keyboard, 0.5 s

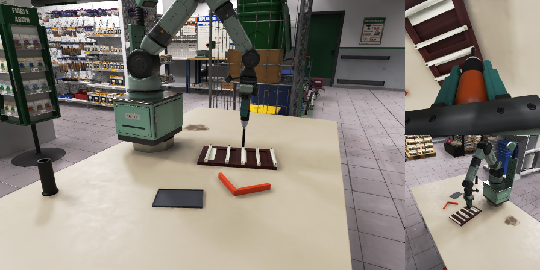R 181 268 1101, -5 100 2, 30 -1 95, 36. Camera 450, 0 32 95, 100 0 0

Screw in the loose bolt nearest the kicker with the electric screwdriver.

> f1 s1 x35
